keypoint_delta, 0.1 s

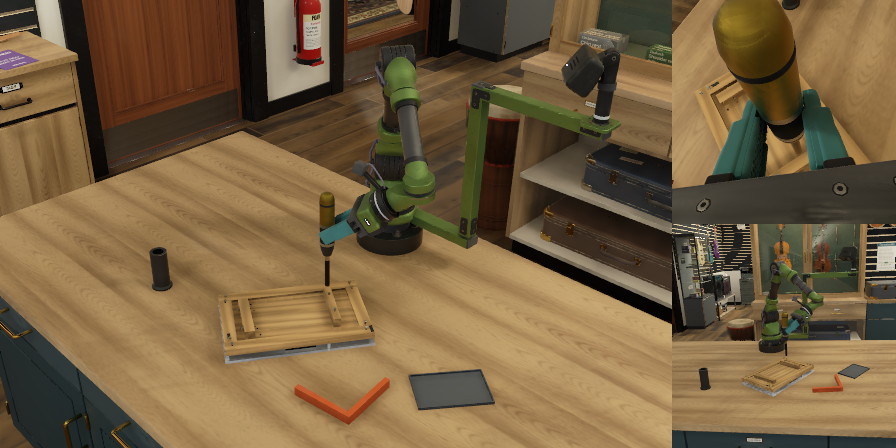R -11 830 1407, -80 57 20, 24 0 97, 31. Camera 1051, 0 50 87, 100 0 0

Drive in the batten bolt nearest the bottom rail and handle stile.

R504506475509500533495500473
